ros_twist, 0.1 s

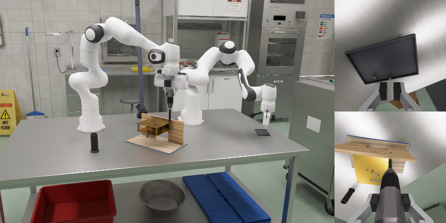R 435 90 307, 0 -2 -100, 67 74 -1, 33. L 385 769 45, 0 0 -100, -82 58 0, 10. Camera 2079 -364 663, -93 25 -26, 25 97 2

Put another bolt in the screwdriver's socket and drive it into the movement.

right_twist: {linear: {x: 0.000, y: 0.000, z: 0.000}, angular: {x: 0.00, y: 0.00, z: 0.00}}
right_gripper: {position: 0.000}
left_twist: {linear: {x: 0.000, y: 0.000, z: 0.000}, angular: {x: 0.00, y: 0.00, z: 0.00}}
left_gripper: {position: 0.009}
